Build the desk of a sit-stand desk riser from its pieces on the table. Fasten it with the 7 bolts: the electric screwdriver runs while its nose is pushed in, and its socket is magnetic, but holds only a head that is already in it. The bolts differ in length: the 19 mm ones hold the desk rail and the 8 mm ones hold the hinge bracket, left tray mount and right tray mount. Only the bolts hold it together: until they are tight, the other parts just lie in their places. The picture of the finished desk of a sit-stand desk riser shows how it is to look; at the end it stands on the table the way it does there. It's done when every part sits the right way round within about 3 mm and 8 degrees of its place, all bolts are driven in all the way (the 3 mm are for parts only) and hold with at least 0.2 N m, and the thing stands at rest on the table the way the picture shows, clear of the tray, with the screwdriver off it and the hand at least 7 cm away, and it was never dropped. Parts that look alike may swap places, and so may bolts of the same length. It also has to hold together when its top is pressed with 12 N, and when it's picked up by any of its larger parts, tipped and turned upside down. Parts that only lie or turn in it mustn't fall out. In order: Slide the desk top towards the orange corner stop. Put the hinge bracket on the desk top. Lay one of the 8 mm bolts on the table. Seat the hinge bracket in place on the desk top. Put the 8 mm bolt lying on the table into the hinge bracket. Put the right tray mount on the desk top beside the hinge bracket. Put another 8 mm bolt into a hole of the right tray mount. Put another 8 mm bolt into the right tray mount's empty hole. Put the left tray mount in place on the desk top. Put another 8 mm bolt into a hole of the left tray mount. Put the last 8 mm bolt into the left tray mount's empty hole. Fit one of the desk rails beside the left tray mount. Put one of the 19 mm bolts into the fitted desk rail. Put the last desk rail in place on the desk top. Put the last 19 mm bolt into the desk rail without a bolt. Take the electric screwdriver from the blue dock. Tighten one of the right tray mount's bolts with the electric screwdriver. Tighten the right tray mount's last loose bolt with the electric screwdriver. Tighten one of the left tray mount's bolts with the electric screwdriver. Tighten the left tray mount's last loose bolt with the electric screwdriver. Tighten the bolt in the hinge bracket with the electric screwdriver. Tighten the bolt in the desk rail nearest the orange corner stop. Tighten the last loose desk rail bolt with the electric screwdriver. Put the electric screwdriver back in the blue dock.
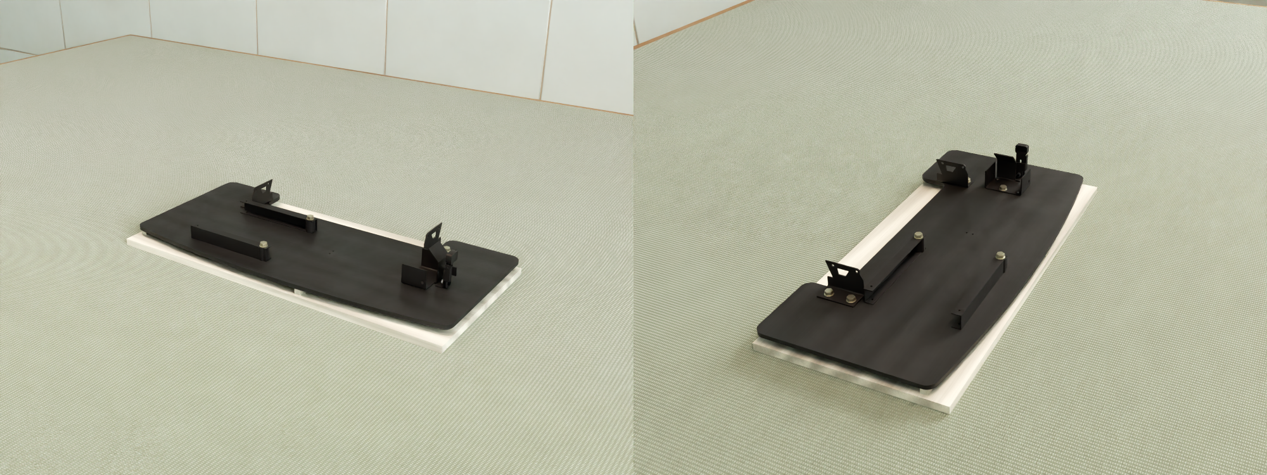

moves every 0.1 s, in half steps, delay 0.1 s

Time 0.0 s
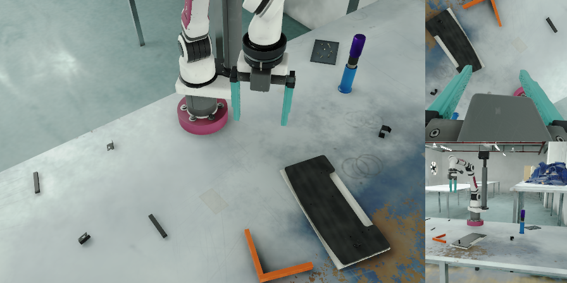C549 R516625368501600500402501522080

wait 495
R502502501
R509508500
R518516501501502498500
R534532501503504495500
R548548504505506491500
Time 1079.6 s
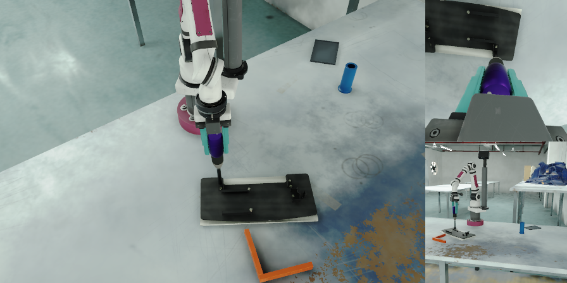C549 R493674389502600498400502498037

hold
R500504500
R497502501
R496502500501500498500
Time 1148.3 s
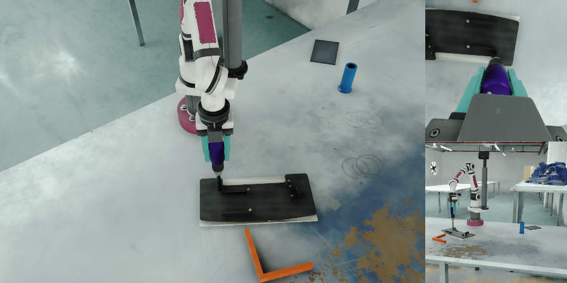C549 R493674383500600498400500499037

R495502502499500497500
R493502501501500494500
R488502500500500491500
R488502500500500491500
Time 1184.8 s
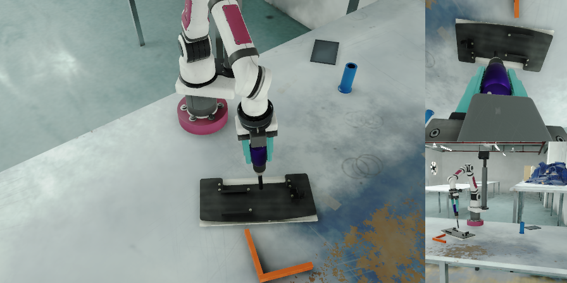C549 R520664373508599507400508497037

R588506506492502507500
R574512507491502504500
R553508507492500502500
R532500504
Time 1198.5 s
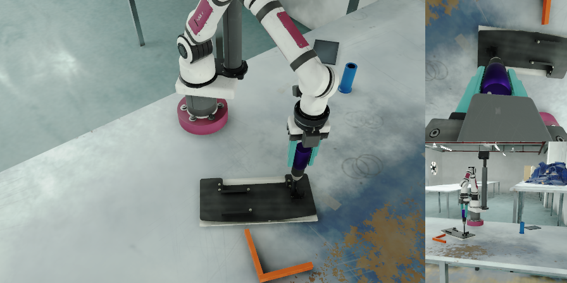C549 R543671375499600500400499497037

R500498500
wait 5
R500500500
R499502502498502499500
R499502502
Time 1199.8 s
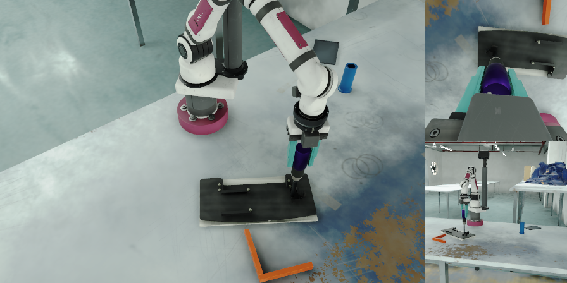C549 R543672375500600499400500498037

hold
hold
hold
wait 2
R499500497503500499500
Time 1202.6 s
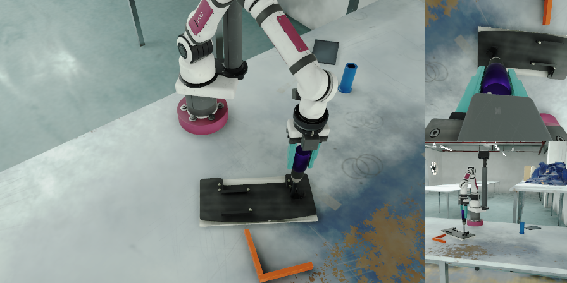C549 R543673374500600500400500498037

hold
R500506500
hold
hold
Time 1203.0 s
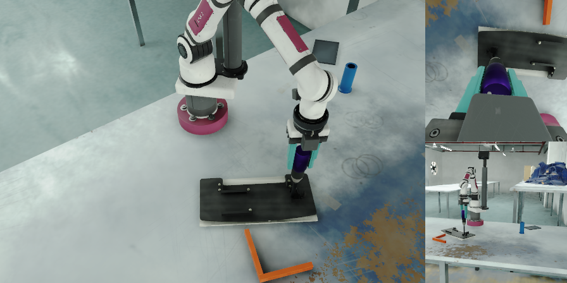C549 R543673374500600500400500498037

R500506500
hold
hold
R499508502
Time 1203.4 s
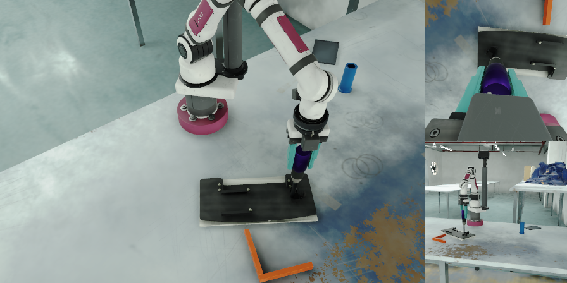C549 R543673374500600500400500498037

hold
hold
R498506499
hold
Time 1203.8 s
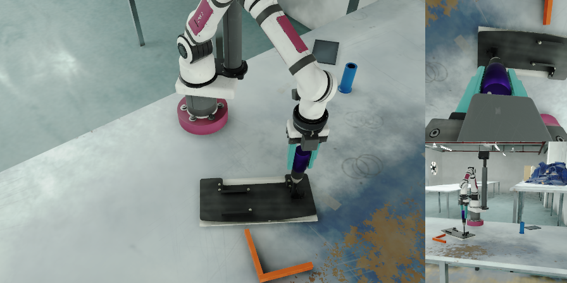C549 R542673375500600500400500498037

hold
hold
R499508502
hold
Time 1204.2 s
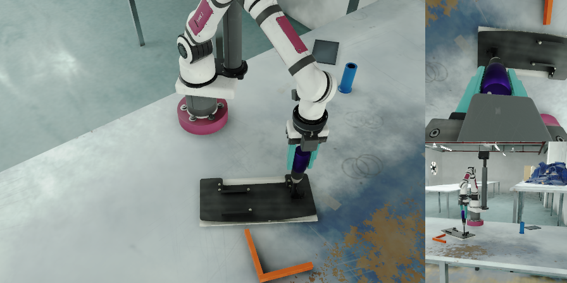C549 R542674375500600500400500498037

hold
hold
hold
hold
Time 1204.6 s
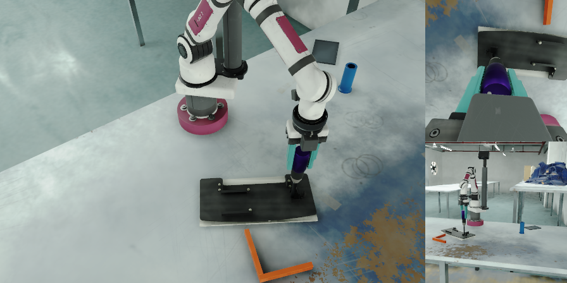C549 R542674375500600500400500498037

hold
R498508499
hold
hold
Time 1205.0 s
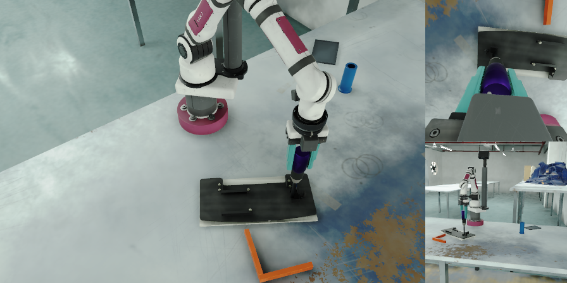C549 R542674375500600500400500498037

R500506500
hold
hold
hold
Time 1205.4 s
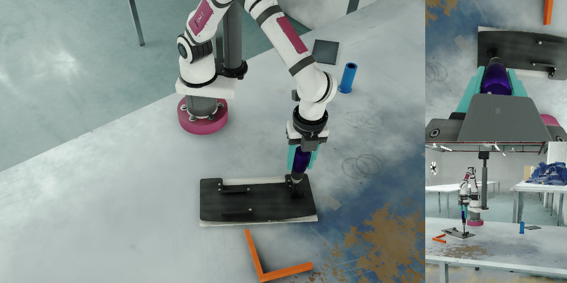C549 R542674375500600500400500498037

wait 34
R499504502
R499502502
R500500500
R500500500
R497502501501500498500
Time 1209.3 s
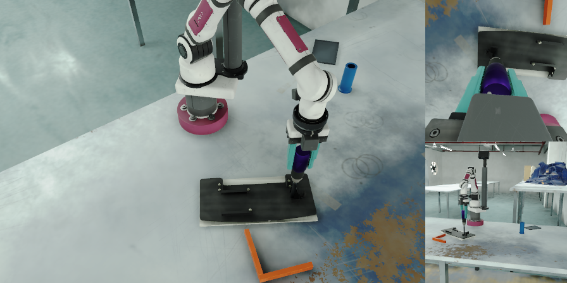C549 R542673375500600500400500498037

R493502501500500496500
R490502501499500493500
R488502500500500491500
R487504499500500491500
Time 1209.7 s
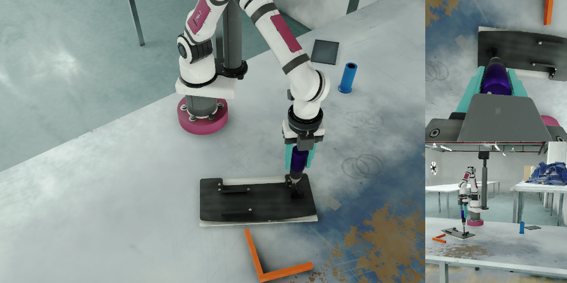C549 R541673375504600500400504498037

R485502498500500491500
R485502498501502489500
R485502498499502490500
R487502499499500490500
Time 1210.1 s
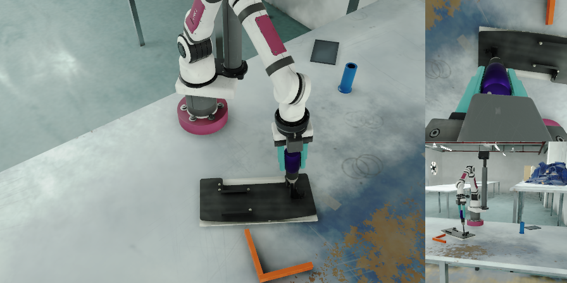C549 R538674374512599501401512498037

R485504498499500490500
R485504498499500490500
R485502498499500490500
R485504498499500490500
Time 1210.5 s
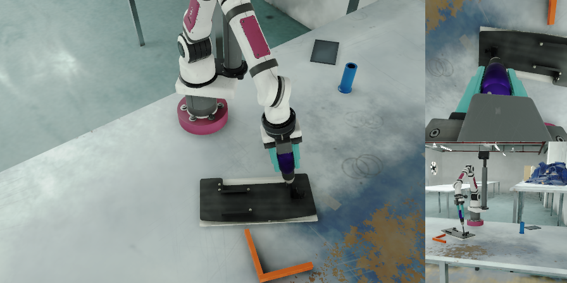C549 R534674374522598500402522498037

R485504498499502490500
R485504498500502491500
R485504498500500491500
R485506498498500492500
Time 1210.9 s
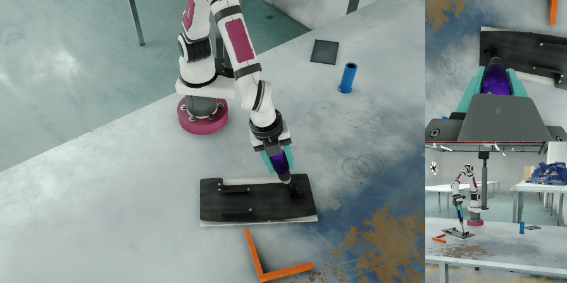C549 R532675374529596501404529498037

R484506500498500492500
R485504498499500493500
R487504499499500493500
R489504499
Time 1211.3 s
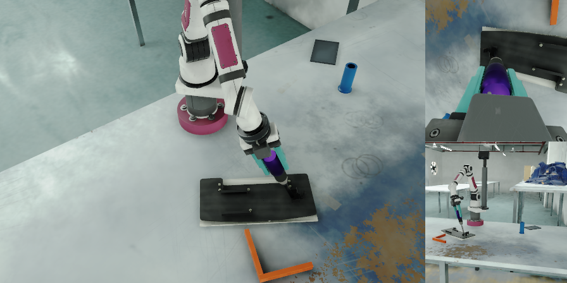C549 R529676374538593501407538498037

R491502500498500499500
hold
R498498499499502502500
hold
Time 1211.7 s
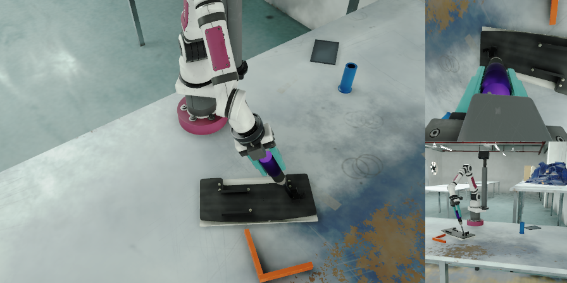C549 R528676374539592501408539498037

R500496500
R500490500
R500482500
R500472500
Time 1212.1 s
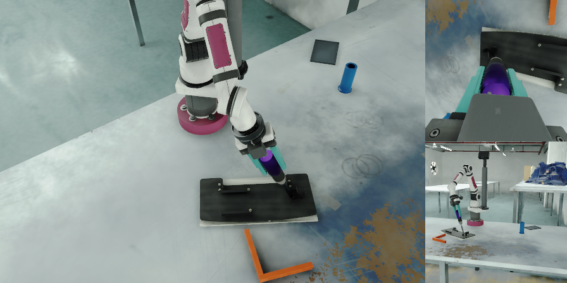C549 R528675374538592500408538498037

R498462499500498500500
R494462494500498504500
R489470491501496510500
R481476485502496517500
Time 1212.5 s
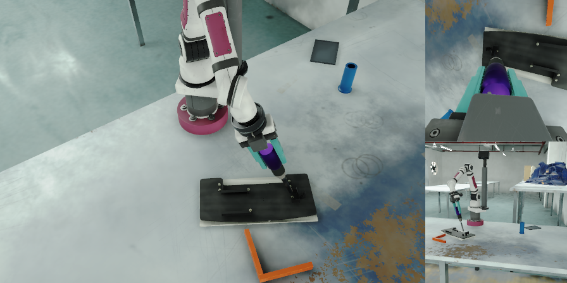C549 R526667373535594501406535497036

R473474478501496523500
R466472471500498528500
R459476468498500531500
R460484466495504529500
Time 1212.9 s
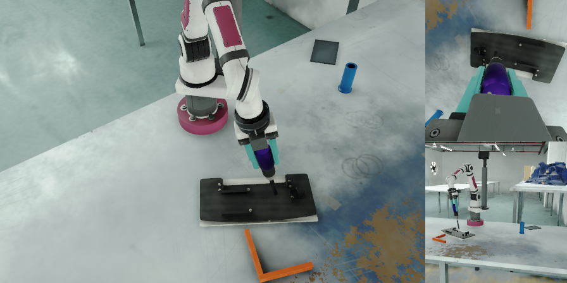C549 R521663369519598503402519495037

R463494468494506527500
R473498475494504519500
R482498483495502513500
R491496492
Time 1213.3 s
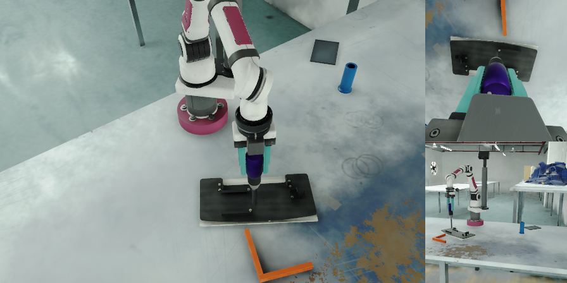C549 R514661363503600499400503498037

hold
hold
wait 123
R500500500
R499514502
